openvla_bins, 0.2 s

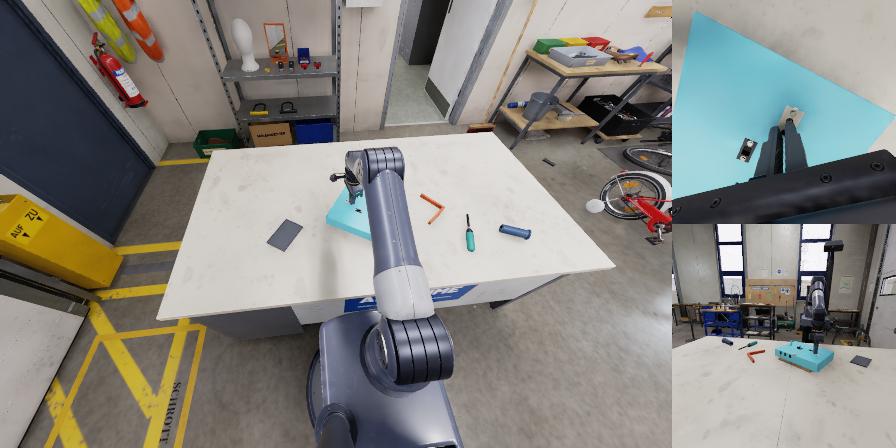R 73 -105 1016, 0 59 81, -29 -77 57, 6. Base. Head -6 54. Camera 842, 0 -59 -81

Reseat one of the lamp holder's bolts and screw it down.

128 128 128 128 128 128 0 128 128 128 128 128
